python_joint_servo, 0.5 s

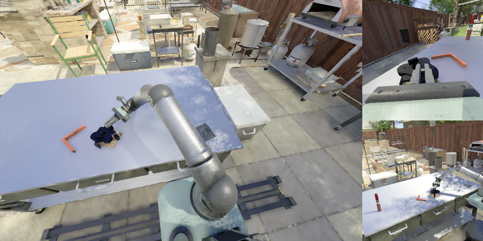R joints -20 62 8 70 71 87 49, 502 449 95, -56 82 -14, 83 56 -3, 10. Torso joints 406. Base. Head -13 52. Camera 6 132 651, 60 -14 -78, -23 -97 0
arm.servo_j([-0.345, 1.087, 0.147, 1.230, 1.240, 1.524, 0.860])
arm.gripper.move(0.010)
torso.move(0.406)
base.move(0.000, 0.000, 0.000)
head.move(-0.234, 0.902)

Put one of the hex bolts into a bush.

arm.servo_j([-0.269, 1.105, 0.282, 1.227, 1.140, 1.459, 0.879])
arm.gripper.move(0.025)
